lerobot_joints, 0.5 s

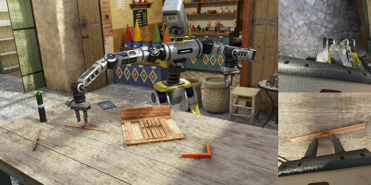R joints 46 91 -85 39 -58 68 -13, 187 -759 51, 0 0 -100, -72 -69 0, 40. L joints 67 56 -66 131 83 -101 -120, 332 199 152, 1 0 -100, -18 -98 0, 32. Torso joints 374. Base. Camera 1699 -974 677, -89 35 -30, 38 92 -6
{"right_j1.pos": 45.9, "right_j2.pos": 91.1, "right_j3.pos": -84.6, "right_j4.pos": 39.2, "right_j5.pos": -57.8, "right_j6.pos": 67.5, "right_j7.pos": -12.5, "right_grip.pos": 37, "left_j1.pos": 66.6, "left_j2.pos": 56.4, "left_j3.pos": -65.6, "left_j4.pos": 130.8, "left_j5.pos": 83.0, "left_j6.pos": -101.3, "left_j7.pos": -119.7, "left_grip.pos": 29, "t1.pos": 374.2, "forward.pos": 0.0, "left.pos": 0.0, "turn_left.pos": 0.0}

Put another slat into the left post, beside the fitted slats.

{"right_j1.pos": 42.0, "right_j2.pos": 88.2, "right_j3.pos": -87.9, "right_j4.pos": 36.7, "right_j5.pos": -50.8, "right_j6.pos": 63.2, "right_j7.pos": -14.9, "right_grip.pos": 30, "left_j1.pos": 66.6, "left_j2.pos": 56.4, "left_j3.pos": -65.6, "left_j4.pos": 130.8, "left_j5.pos": 83.0, "left_j6.pos": -101.3, "left_j7.pos": -119.7, "left_grip.pos": 29, "t1.pos": 374.3, "forward.pos": 0.0, "left.pos": -0.1, "turn_left.pos": 0.0}
